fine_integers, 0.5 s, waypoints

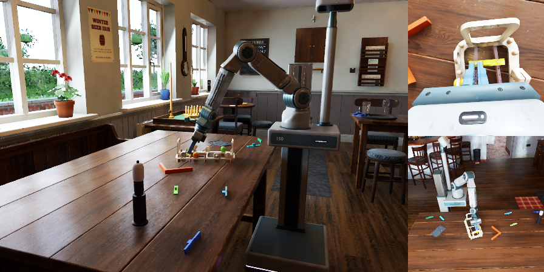R 309 -513 51, 13 -42 -90, -96 -29 0, 6. Base. Camera 1773 89 444, -92 -33 -19, -34 94 0
30858,-51302,5104,22642,-16810,5265,637,0,0,0

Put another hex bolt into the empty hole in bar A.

30858,-51302,4904,22558,-16898,5244,595,-8,-3,-1
